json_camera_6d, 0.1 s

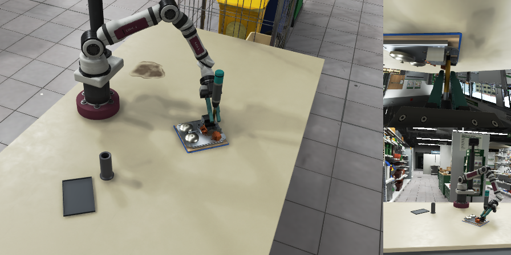R 90 -32 1608, 14 94 -33, 98 -8 19, 16. Camera 1820, 7 -76 -64
{"arm": {"position": [0.090, -0.032, 1.608], "rotation": [-0.155, 0.345, 0.926, 0.978, -0.076, 0.192], "gripper": 0.016}}

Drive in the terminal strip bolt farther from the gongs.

{"arm": {"position": [0.088, -0.032, 1.608], "rotation": [-0.082, 0.343, 0.936, 0.997, 0.020, 0.080], "gripper": 0.016}}
